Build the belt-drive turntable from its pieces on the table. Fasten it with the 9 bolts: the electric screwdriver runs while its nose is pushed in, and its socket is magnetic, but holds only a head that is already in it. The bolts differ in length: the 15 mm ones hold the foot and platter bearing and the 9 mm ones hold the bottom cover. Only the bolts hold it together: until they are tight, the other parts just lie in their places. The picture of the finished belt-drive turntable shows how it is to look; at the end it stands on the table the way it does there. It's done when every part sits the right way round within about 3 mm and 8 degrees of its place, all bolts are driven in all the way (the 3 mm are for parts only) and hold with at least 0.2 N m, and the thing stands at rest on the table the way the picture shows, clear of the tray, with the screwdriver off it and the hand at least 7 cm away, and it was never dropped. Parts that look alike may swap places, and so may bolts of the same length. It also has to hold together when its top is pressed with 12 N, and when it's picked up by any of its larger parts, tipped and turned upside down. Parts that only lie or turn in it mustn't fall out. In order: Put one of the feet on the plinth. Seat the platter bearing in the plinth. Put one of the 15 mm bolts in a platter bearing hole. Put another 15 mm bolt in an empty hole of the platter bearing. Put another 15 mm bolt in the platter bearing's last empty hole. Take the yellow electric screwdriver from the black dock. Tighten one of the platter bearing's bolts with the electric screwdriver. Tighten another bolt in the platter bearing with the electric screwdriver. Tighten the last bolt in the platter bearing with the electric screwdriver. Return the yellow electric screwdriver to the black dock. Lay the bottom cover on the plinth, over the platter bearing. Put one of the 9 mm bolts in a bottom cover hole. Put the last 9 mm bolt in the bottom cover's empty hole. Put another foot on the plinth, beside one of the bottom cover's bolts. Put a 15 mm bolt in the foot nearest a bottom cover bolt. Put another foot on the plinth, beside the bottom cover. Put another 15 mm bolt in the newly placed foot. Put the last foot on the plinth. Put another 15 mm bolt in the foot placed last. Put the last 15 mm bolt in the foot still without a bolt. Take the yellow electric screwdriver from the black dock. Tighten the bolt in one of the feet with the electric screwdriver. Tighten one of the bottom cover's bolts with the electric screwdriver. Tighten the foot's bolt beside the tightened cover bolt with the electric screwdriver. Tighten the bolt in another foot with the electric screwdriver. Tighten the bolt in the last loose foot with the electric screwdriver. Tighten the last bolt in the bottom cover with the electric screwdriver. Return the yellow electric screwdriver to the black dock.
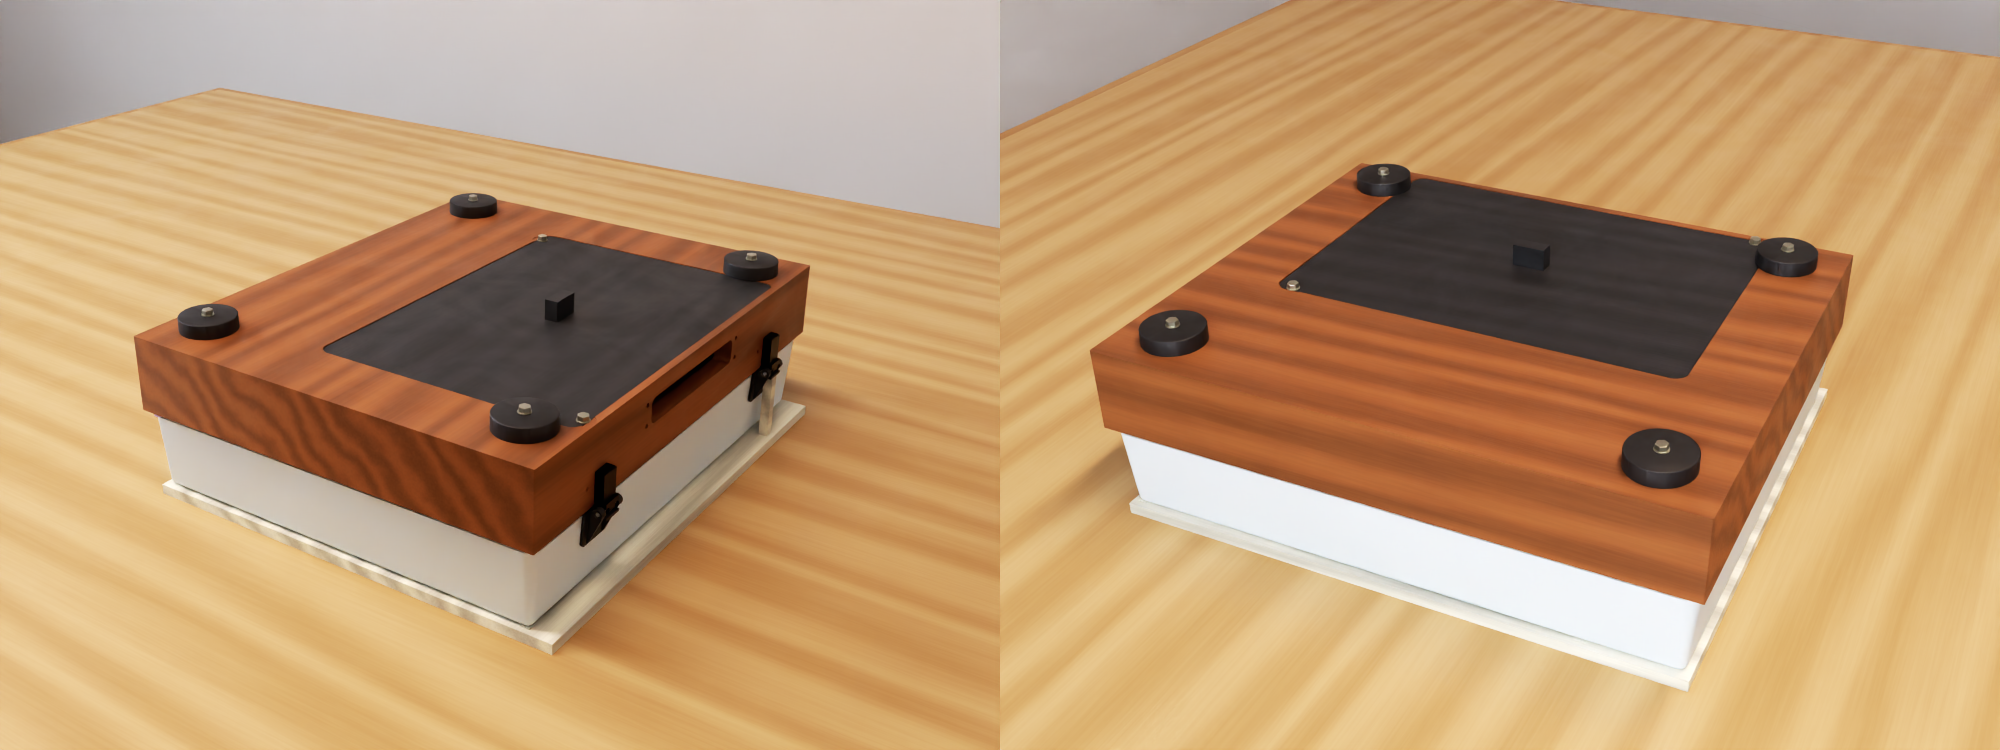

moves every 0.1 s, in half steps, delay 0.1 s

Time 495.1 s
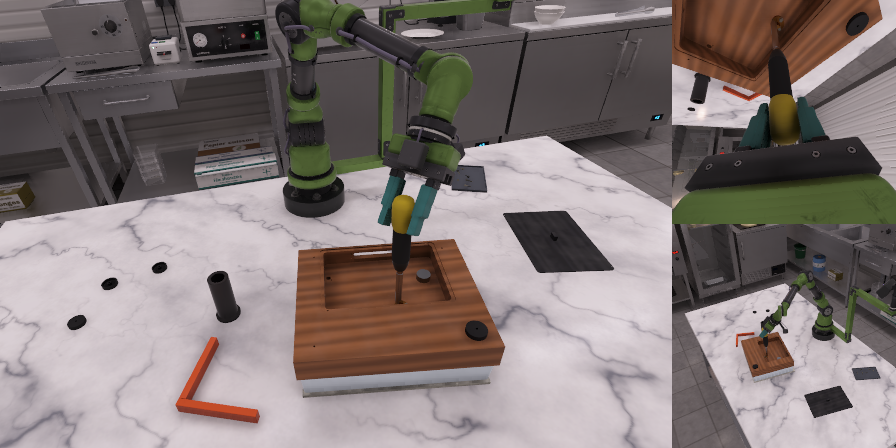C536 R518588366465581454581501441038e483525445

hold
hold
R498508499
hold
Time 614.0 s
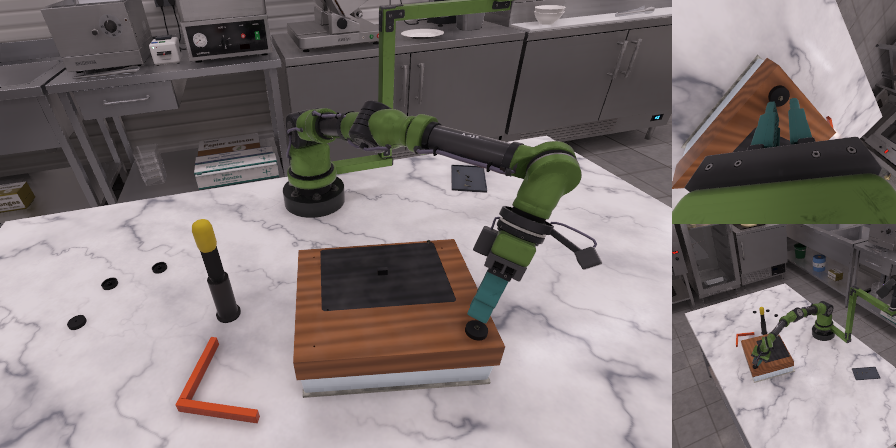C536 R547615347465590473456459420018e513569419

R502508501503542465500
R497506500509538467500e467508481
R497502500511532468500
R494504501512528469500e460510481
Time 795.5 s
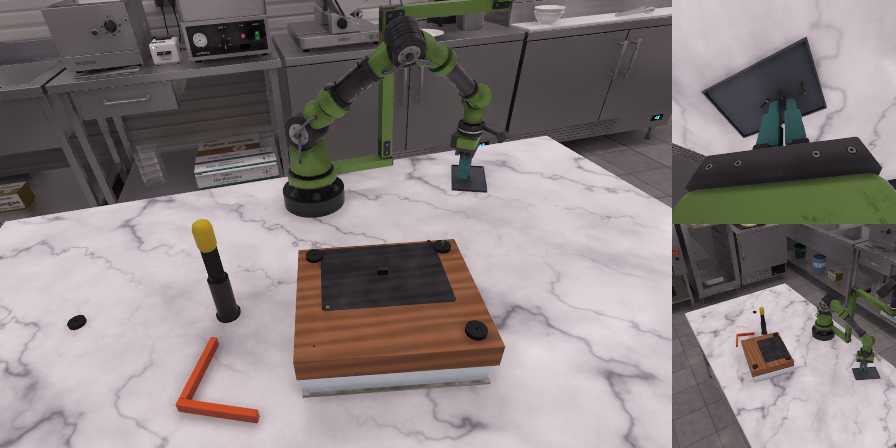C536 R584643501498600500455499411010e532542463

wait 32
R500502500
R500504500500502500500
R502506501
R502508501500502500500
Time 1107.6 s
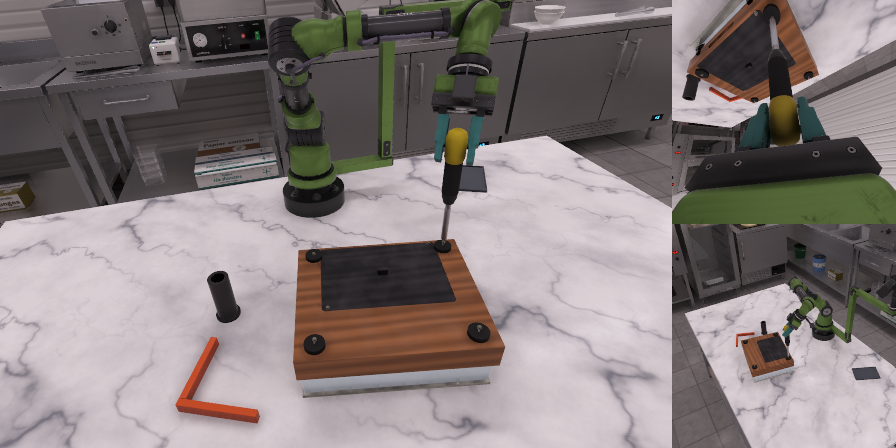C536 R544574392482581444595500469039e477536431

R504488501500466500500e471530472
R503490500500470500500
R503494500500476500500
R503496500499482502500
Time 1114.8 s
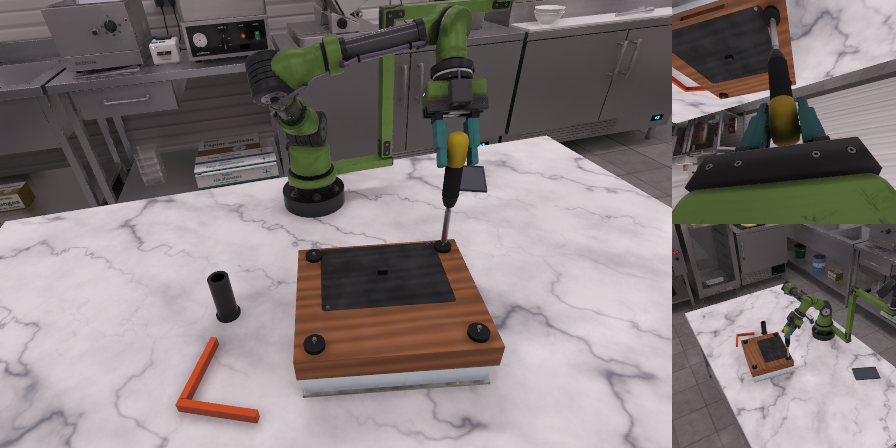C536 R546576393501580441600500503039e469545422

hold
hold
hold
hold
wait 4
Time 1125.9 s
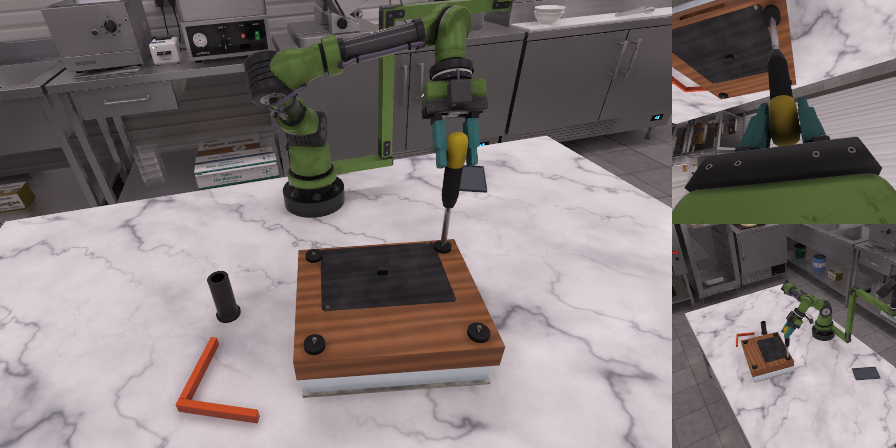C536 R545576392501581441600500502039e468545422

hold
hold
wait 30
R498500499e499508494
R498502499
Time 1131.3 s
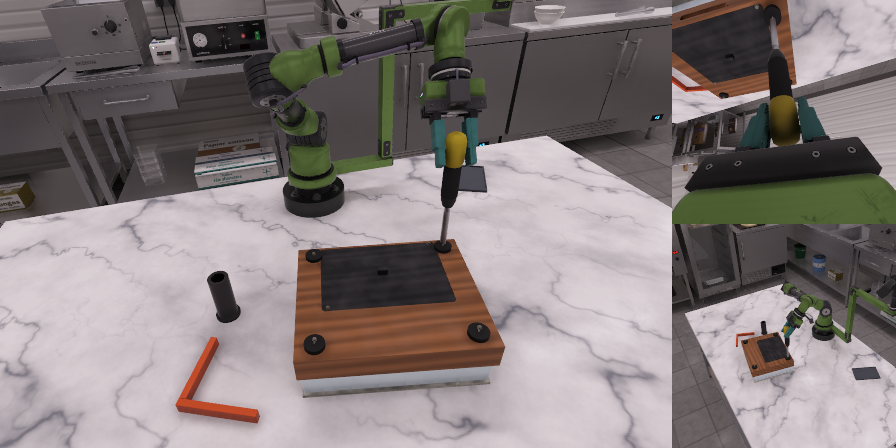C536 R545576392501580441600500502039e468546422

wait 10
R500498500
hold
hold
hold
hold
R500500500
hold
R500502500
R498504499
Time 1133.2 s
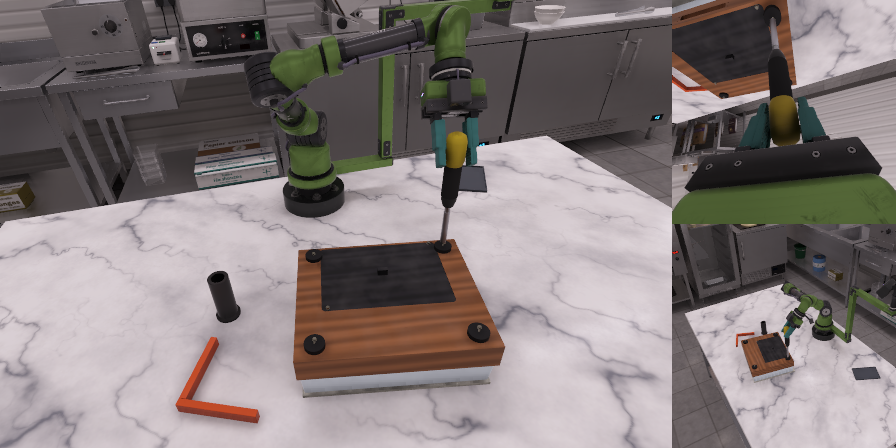C536 R545576392501581441600500503039e469546422

hold
hold
R500504500
hold
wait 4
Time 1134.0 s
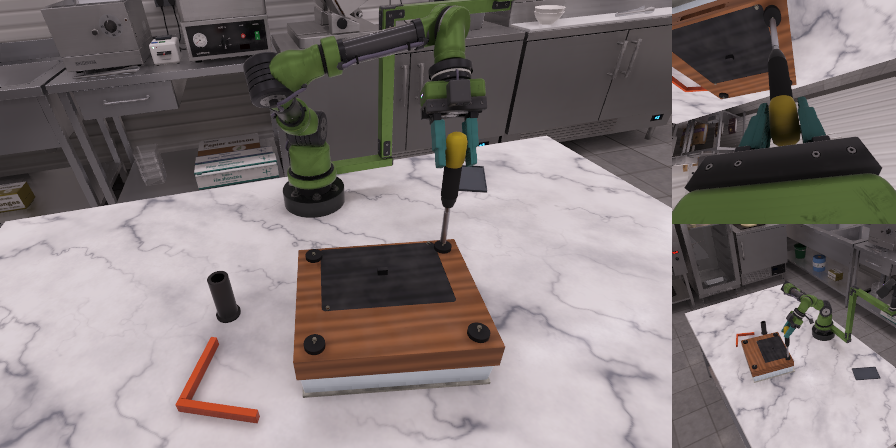C536 R545576392501581441600500503039e468546422

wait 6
R500502500
R498500499
R498498499
hold
R498496499
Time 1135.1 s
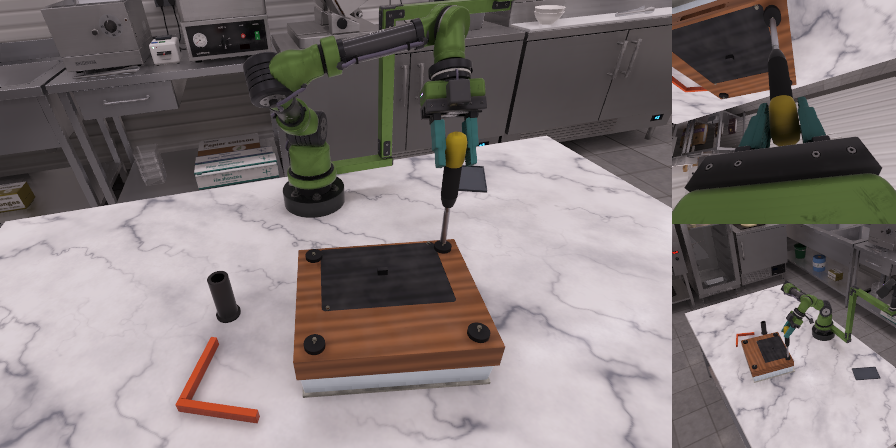C536 R545576392502581441600500503039e468546422

hold
R500498500
hold
hold
hold
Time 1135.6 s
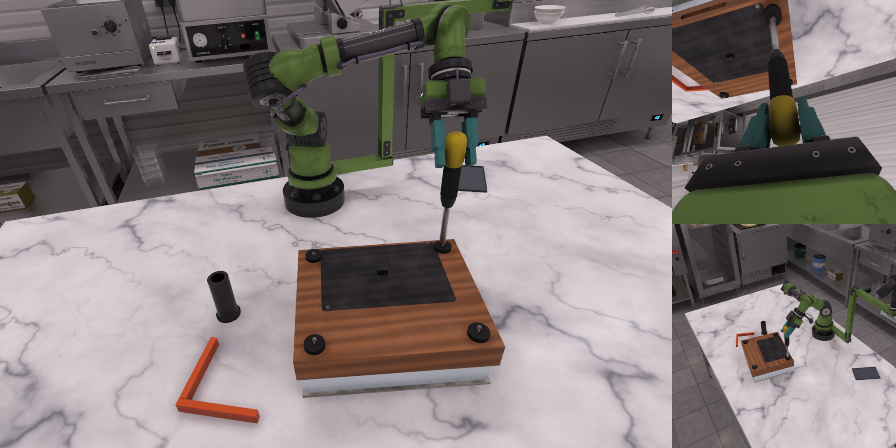C536 R545576392501581441600500502039e468546422

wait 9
R502498501
R502500501
R502502501
hold
R500502500
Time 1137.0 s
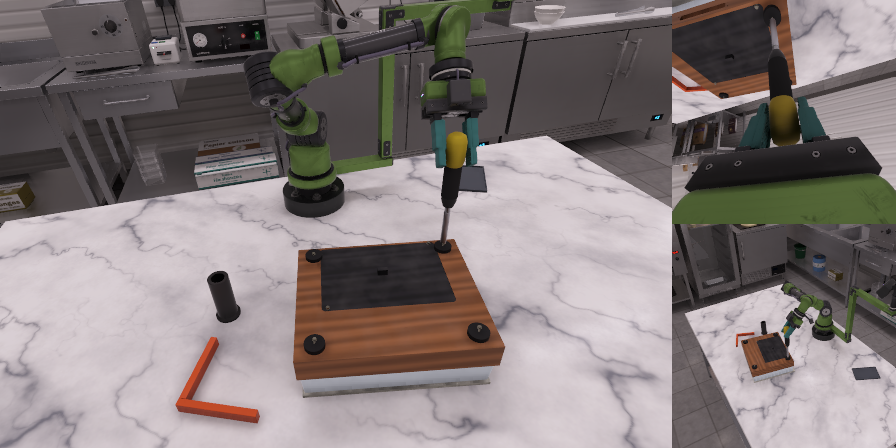C536 R545576392501581441600500502039e468546422

R500504500
hold
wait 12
R500500500
R498498499
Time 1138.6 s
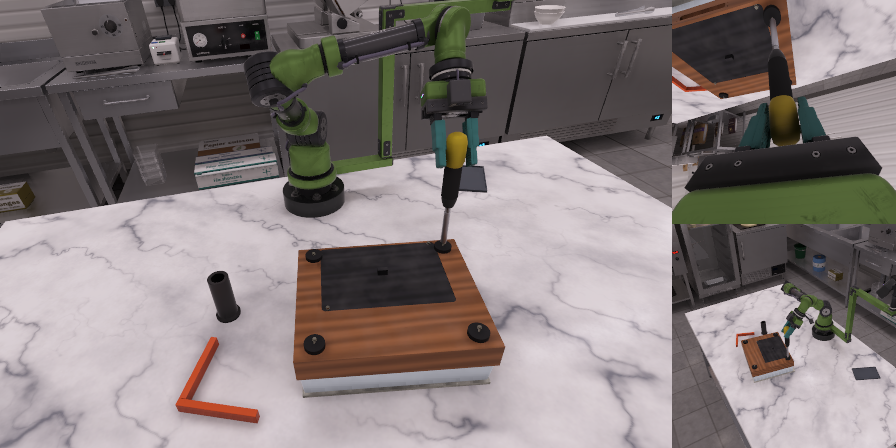C536 R545576392501580441600500503039e468546422

hold
R500496500
hold
hold
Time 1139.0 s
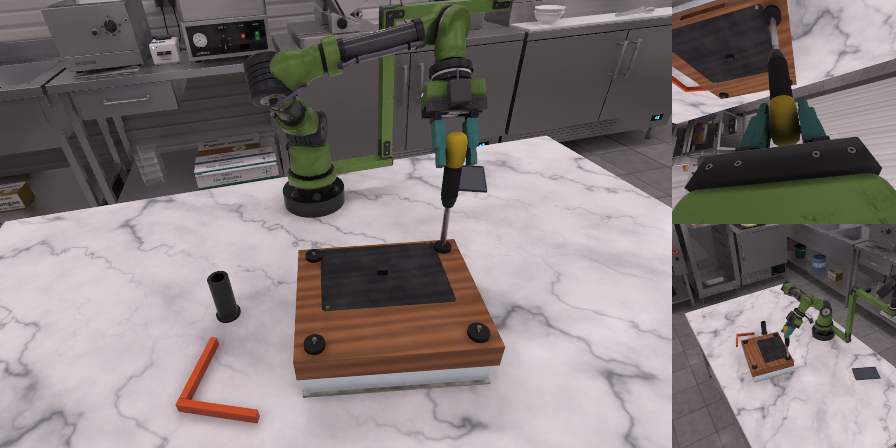C536 R545576392501581441600500502039e468546422

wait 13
R499500502
R499502502
R500502500
R500502500
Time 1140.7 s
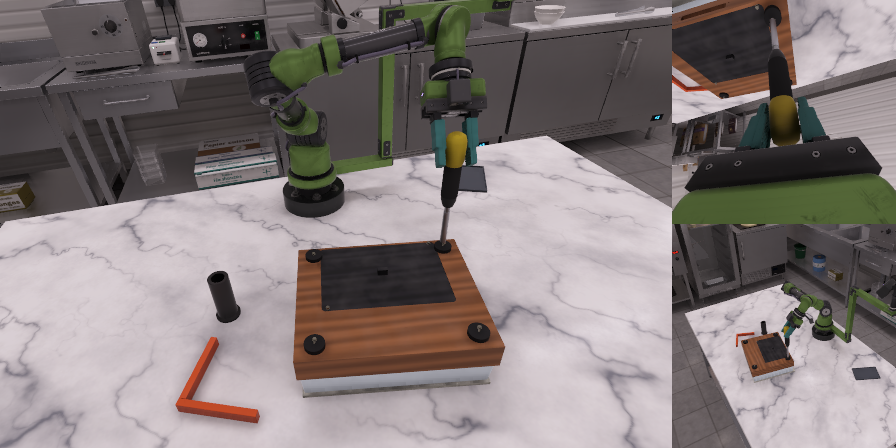C536 R545576392501581441600500503039e468546422

R500504500
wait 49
R500502500
R500498500
R500492500
R500484500
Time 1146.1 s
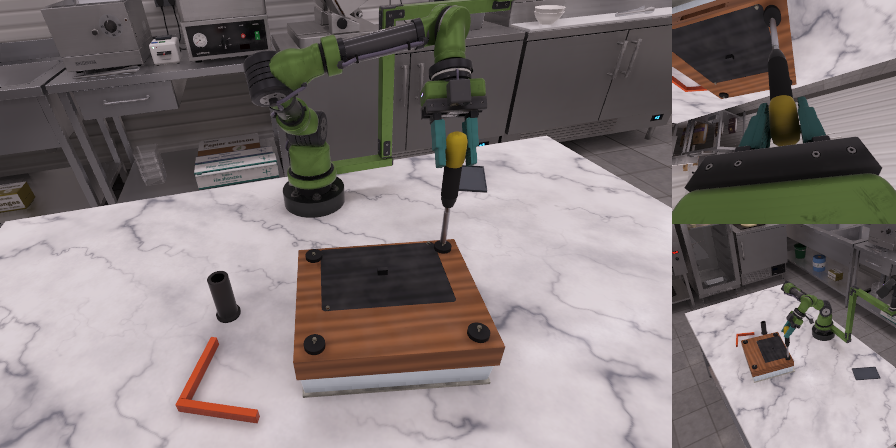C536 R545576392501580441600500502039e468546422

R500478500
R500480500
R501484498
Re501504496
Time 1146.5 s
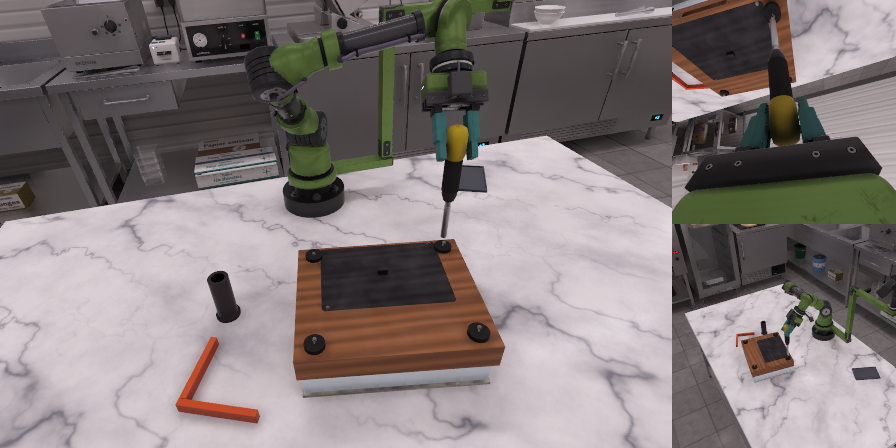C536 R545573392501581441600500502039e469544423

hold
hold
hold
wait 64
R503502500
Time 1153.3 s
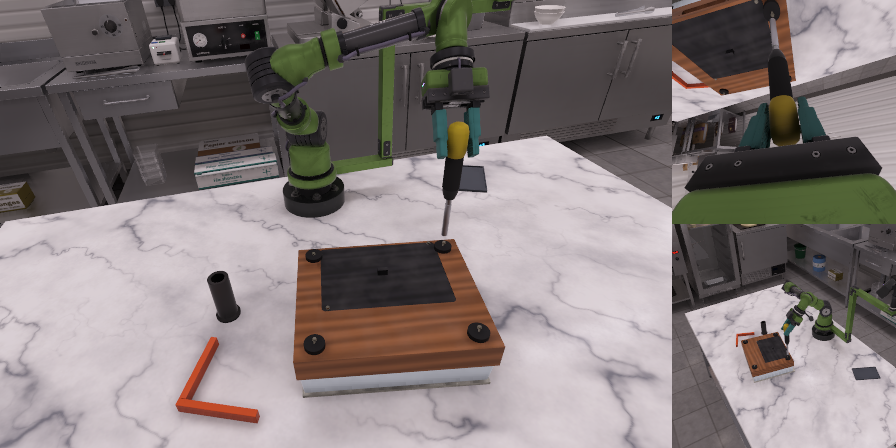C536 R545572392501581441600500503039e469545423

R507504498
R512508497
R512512497
R510514497
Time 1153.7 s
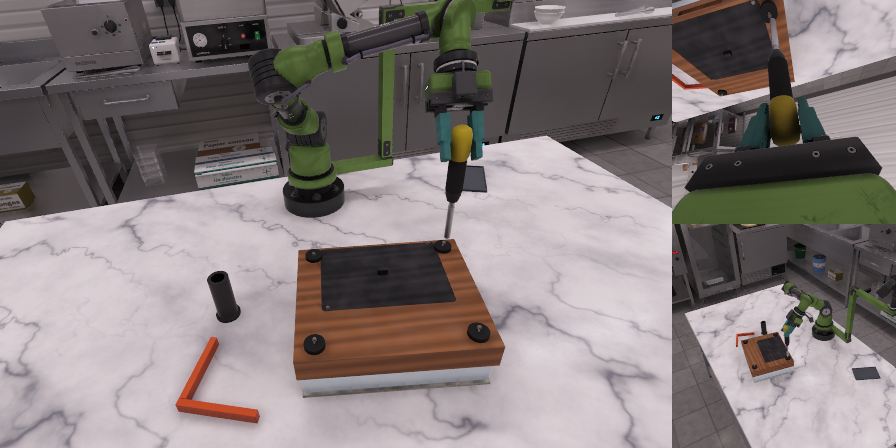C536 R547573392501581441600500502039e470545422

R507514498
R504510498
R501508498
R500506500
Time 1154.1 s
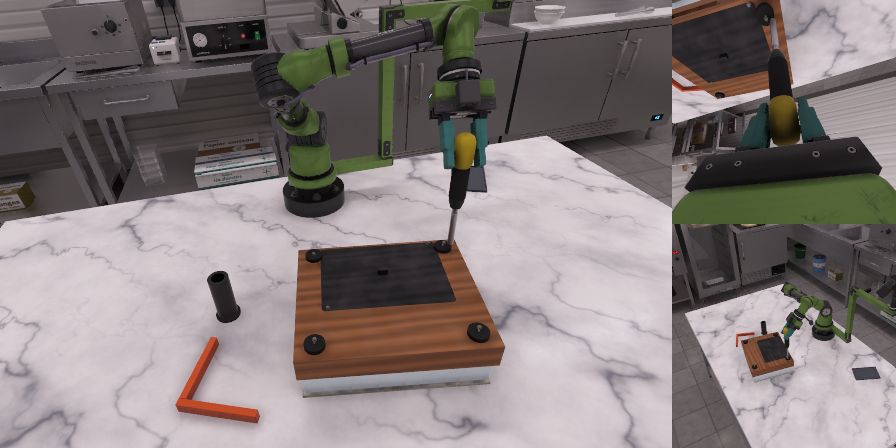C536 R548576391501581441600500502039e472546421

R497504500
R496500502
R496498502
R496498502
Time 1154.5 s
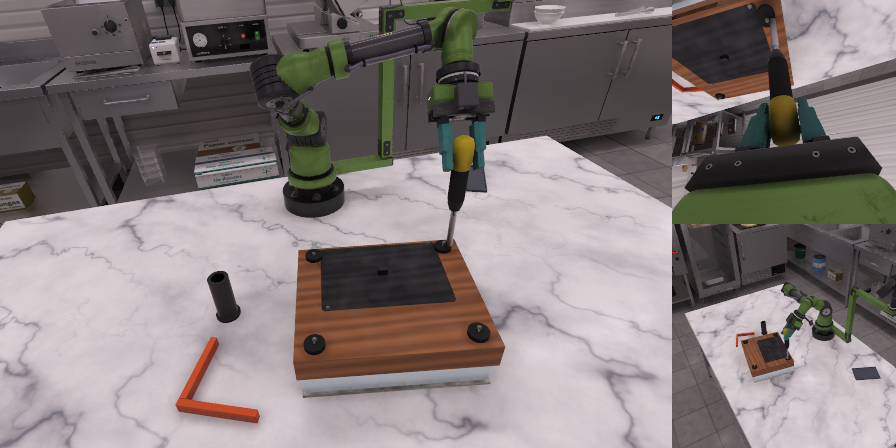C536 R548577391501581441600500503039e471547421

hold
R499498502
R499498502
hold
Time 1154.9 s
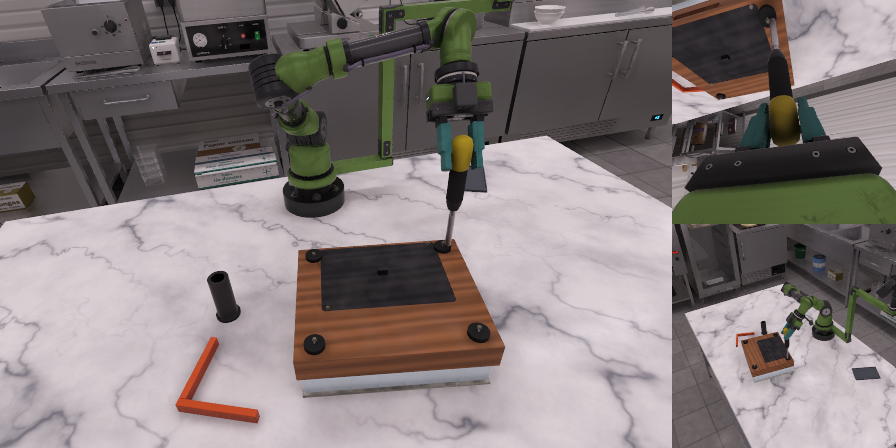C536 R547577391501581441600500502039e471547421

R503496500
R503492500
R500488500
R494486501
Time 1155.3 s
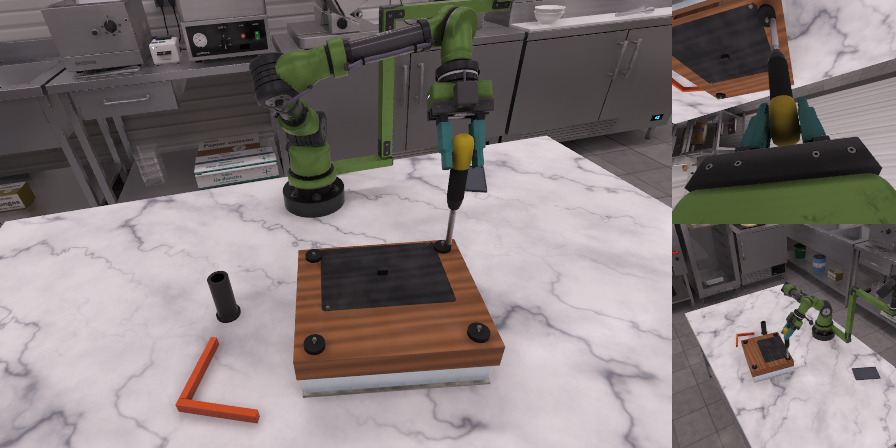C536 R547576391501581441600500503039e471546421

R492486504
R491488506
R489490505
R490488503
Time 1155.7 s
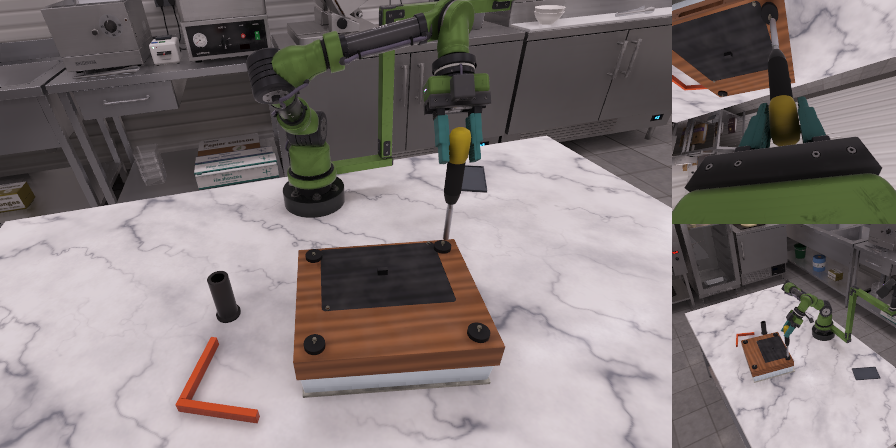C536 R546574392501581441600500503039e470545423

R496486502
R500488500e501502498
hold
hold
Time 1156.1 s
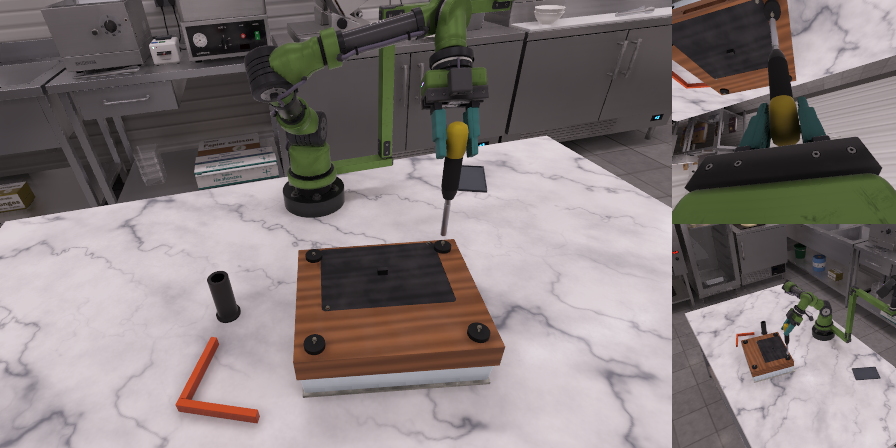C536 R545572392501581441600500503039e469544423

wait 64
R502500501
R500502500
R500504500
R500508500
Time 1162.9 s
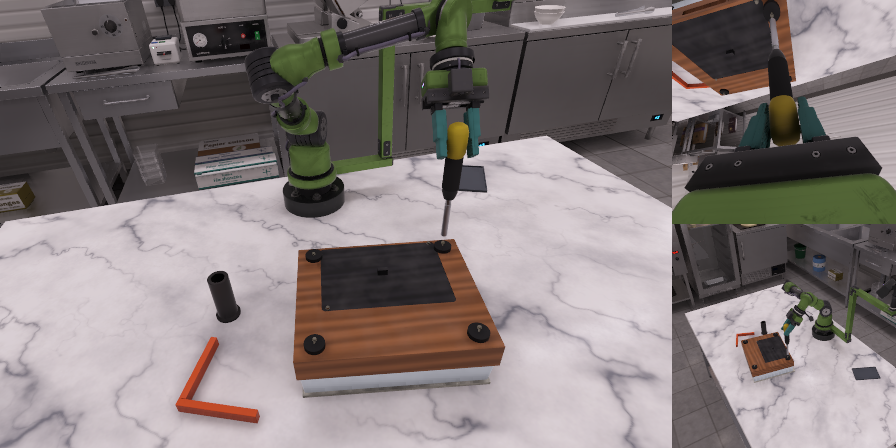C536 R545572392501581441600500503039e469545423

R500510500
R500510500
R500508500
R500506500
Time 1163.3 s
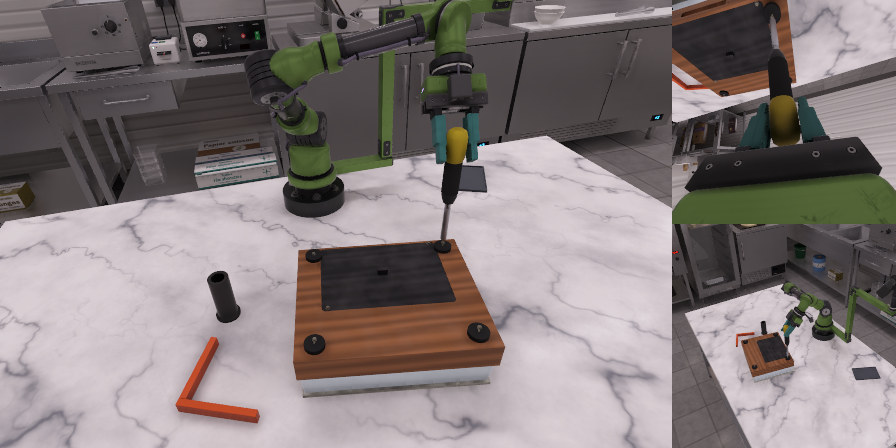C536 R545574392501581441600500503039e469545422

hold
hold
R500500503
hold
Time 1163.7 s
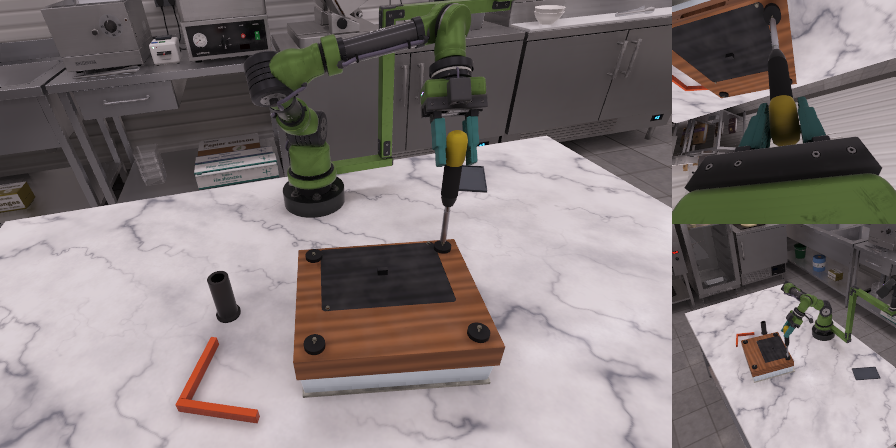C536 R545575392501581441600500502039e468546422

hold
R500498500
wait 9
R498498499
R498500499
R498502499
R500504500
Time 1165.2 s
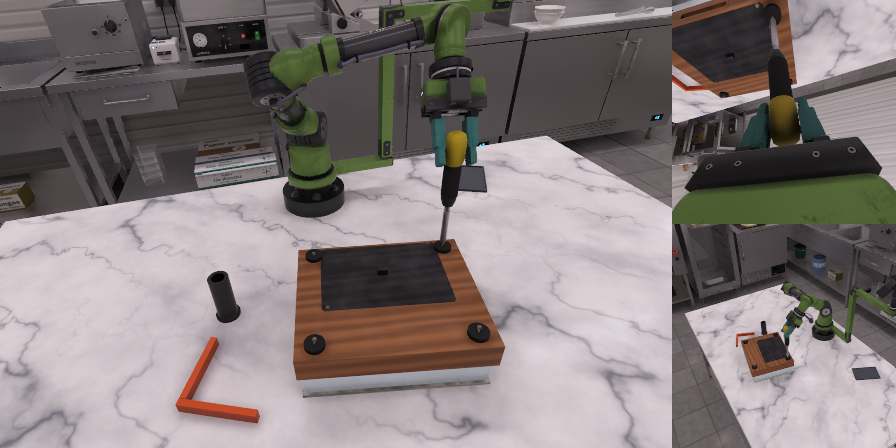C536 R545576392501581441600500503039e468546422

R500504500
hold
hold
hold
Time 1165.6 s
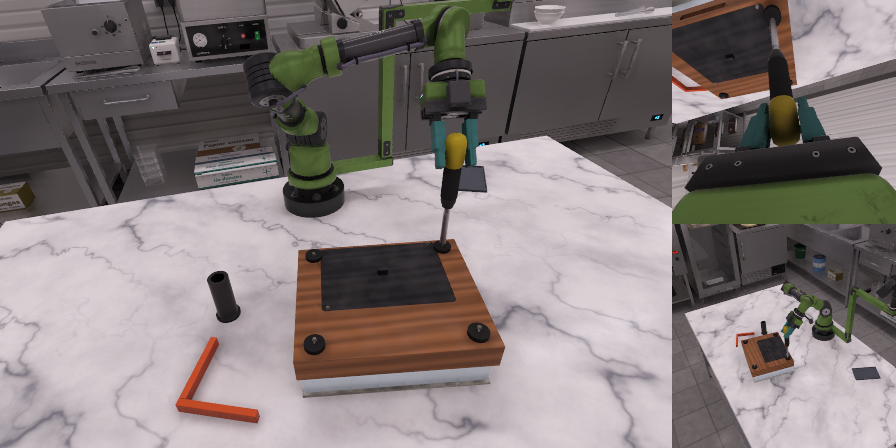C536 R545577392501581441600500503039e468546422

R500498500
hold
hold
hold
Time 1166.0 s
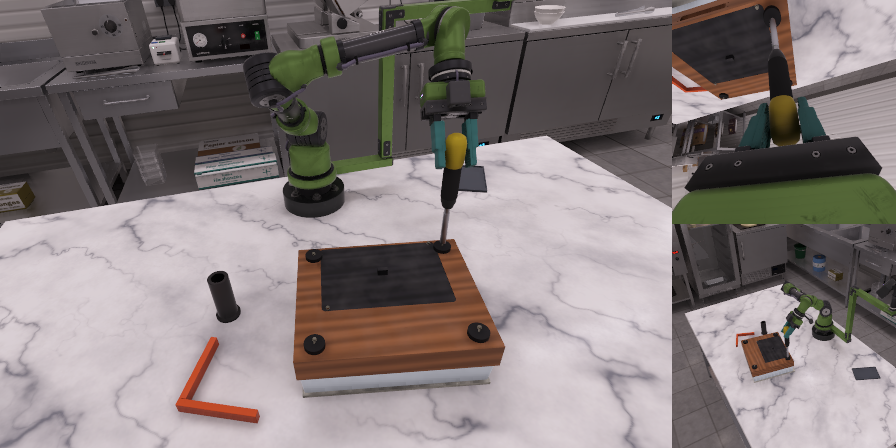C536 R545576392501581441600500502039e468546422

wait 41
R502498501
hold
hold
hold
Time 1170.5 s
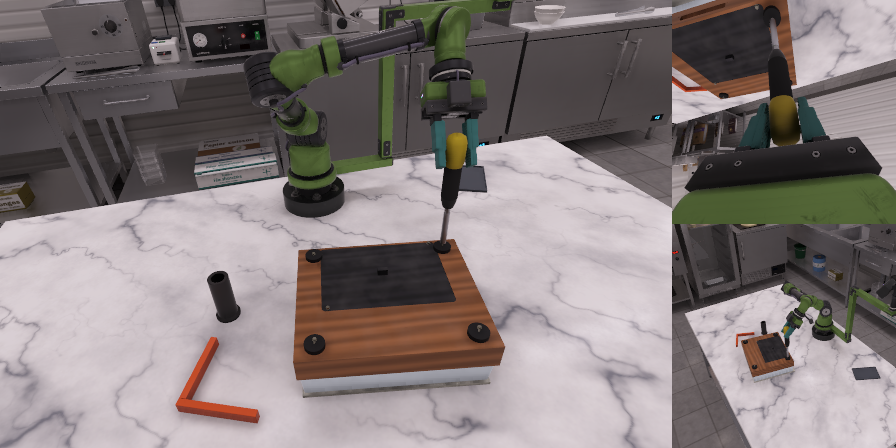C536 R545576392501581441600500503039e468546422

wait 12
R500500503
R502502501
R500504500
R498506499
R500510500
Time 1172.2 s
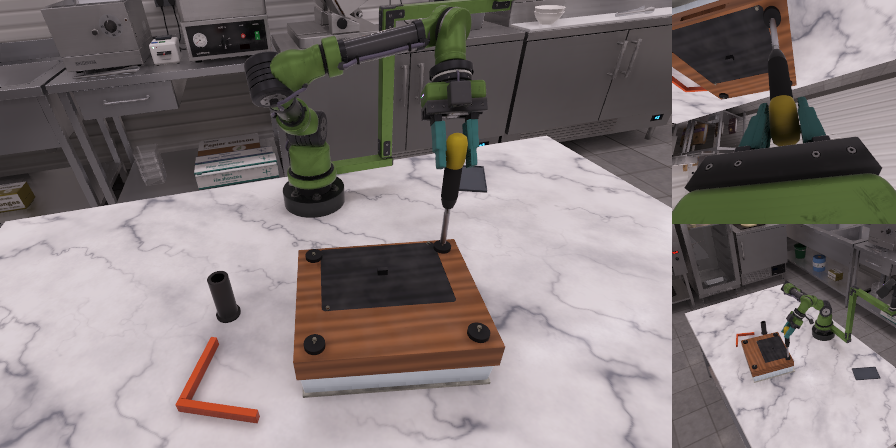C536 R545577392501581441600501503039e469546422

R500510500
R500510500
R498510499
hold
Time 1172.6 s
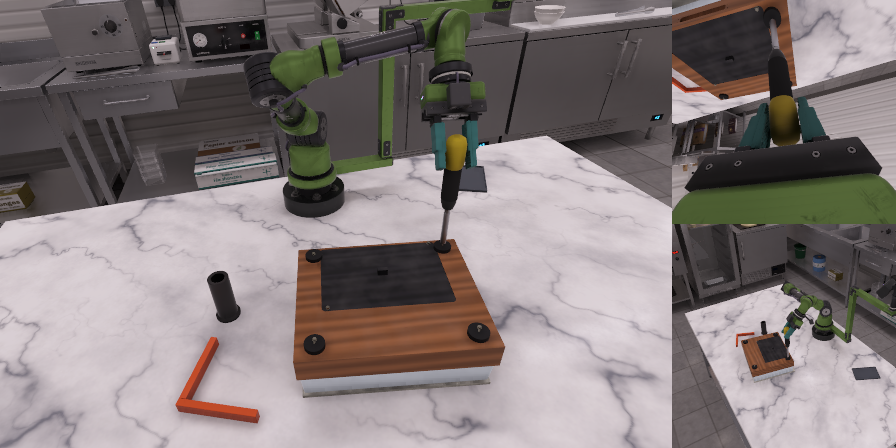C536 R545577392501580441600500503039e468546422

hold
hold
hold
hold
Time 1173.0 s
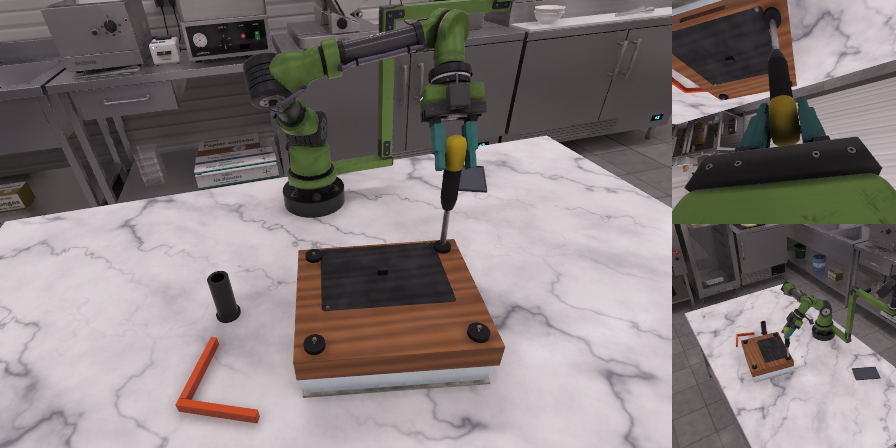C536 R545578392501581441600500503039e468546422

hold
R498510499
hold
hold
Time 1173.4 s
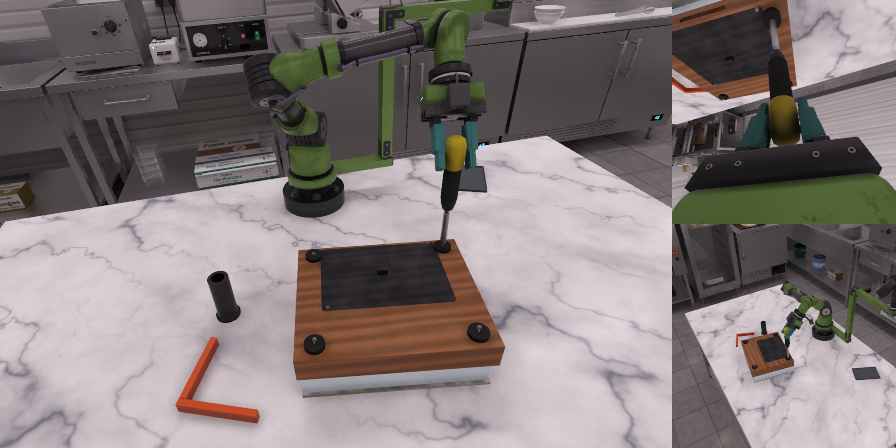C536 R545578392501581441600500503039e468546422

R500508500
hold
hold
R498510499
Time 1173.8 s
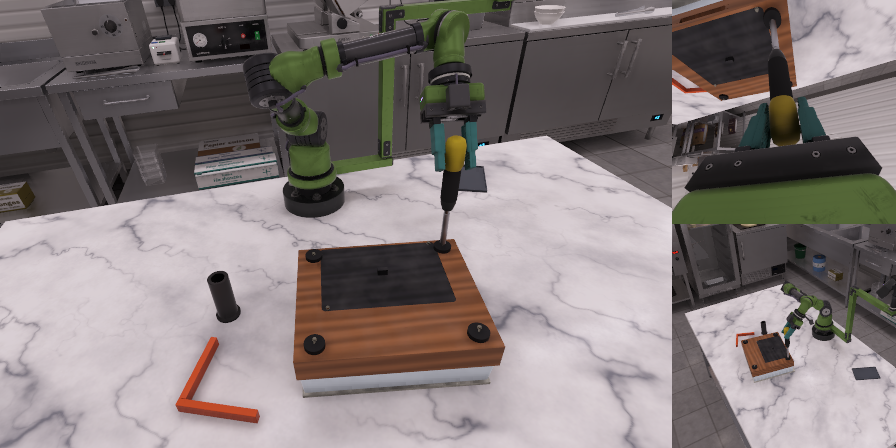C536 R545578392501580441600500503039e468546422

hold
R500510500
hold
hold
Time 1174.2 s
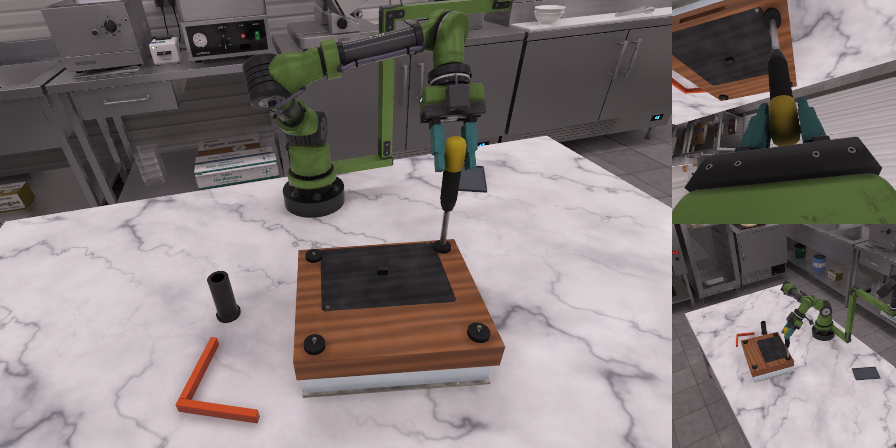C536 R545578392501580441600500503039e468546421

R501510498
hold
hold
hold
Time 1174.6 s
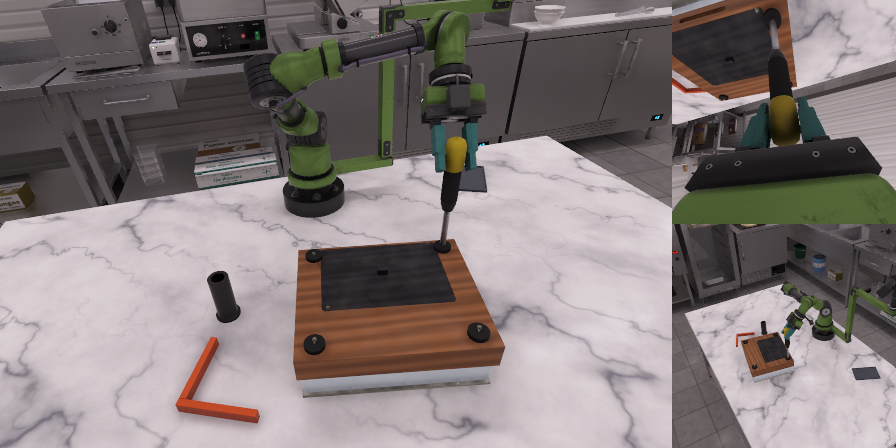C536 R545578392501581441600500502039e468546421

hold
hold
hold
R498510499
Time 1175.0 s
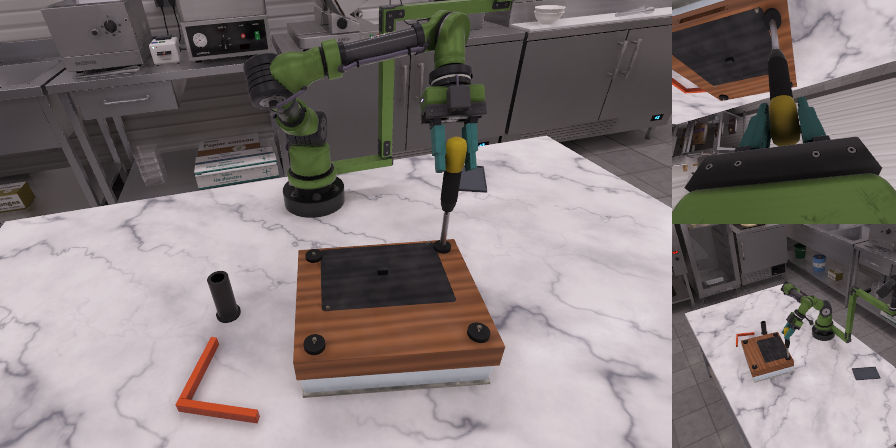C536 R545578392501581441600500503039e468546421

hold
hold
hold
hold
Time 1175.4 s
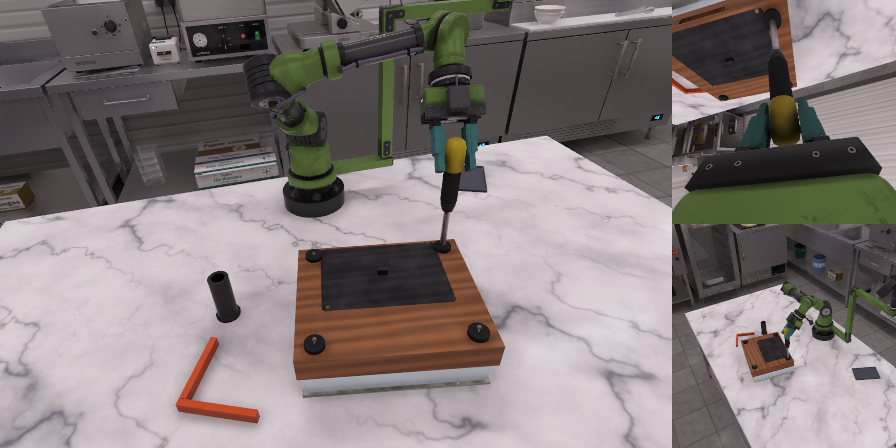C536 R545579392501581441600500503039e468547421

hold
hold
R501510498
hold
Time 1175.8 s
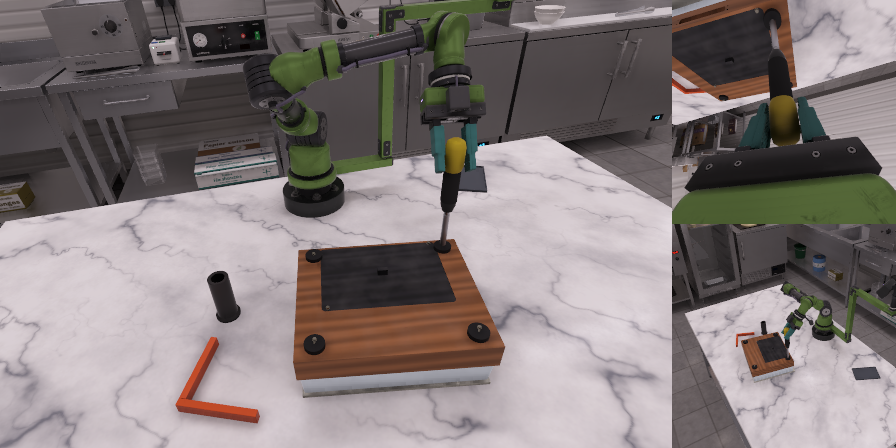C536 R545579392501581441600500503039e468547421

hold
hold
hold
R500510500
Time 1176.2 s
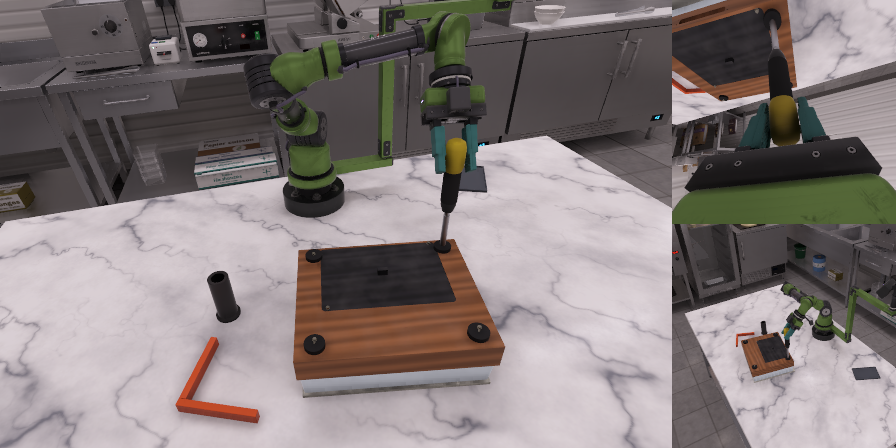C536 R545579392501581441600501503039e468547421

hold
hold
R498508499
hold
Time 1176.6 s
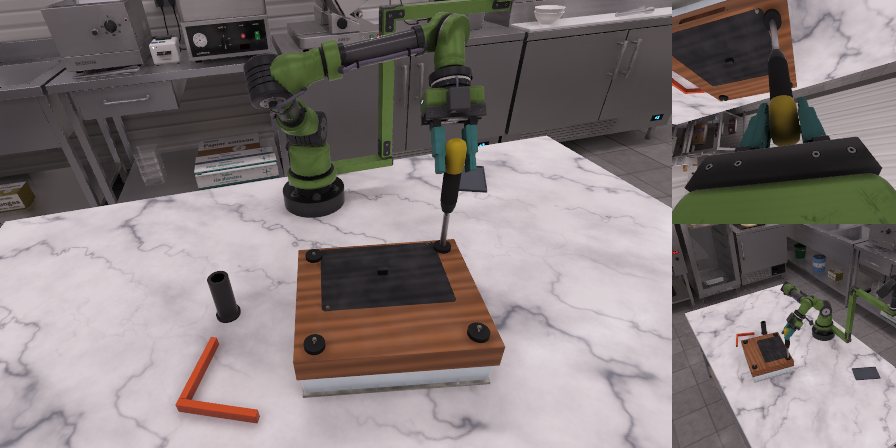C536 R545579392501581441600501503039e468547421

hold
hold
hold
hold
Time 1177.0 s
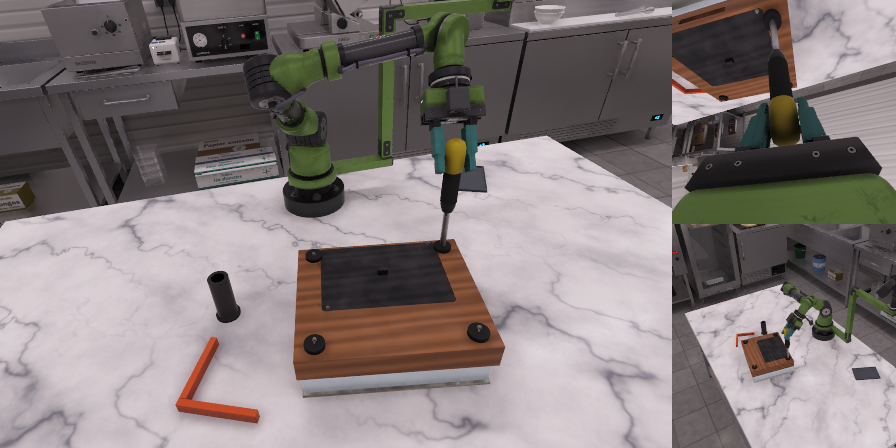C536 R545579392501581441600500503039e468547421

hold
R500508500500500500500
hold
hold
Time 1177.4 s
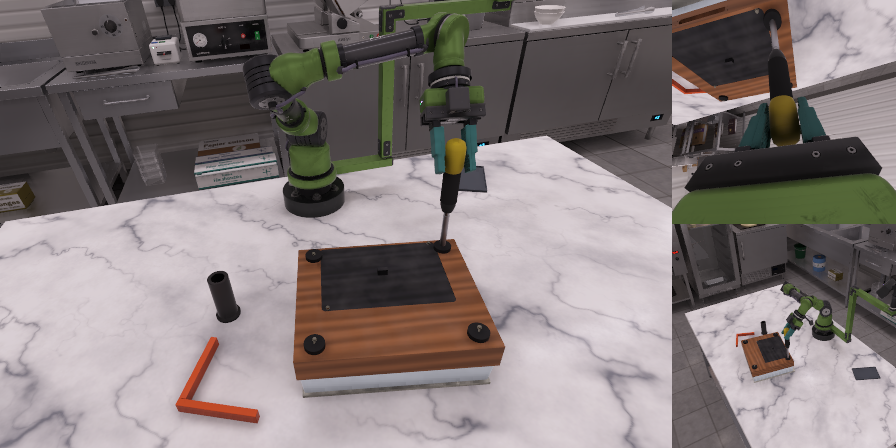C536 R545579392502581441600500503039e468547421

hold
hold
hold
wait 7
R498502499
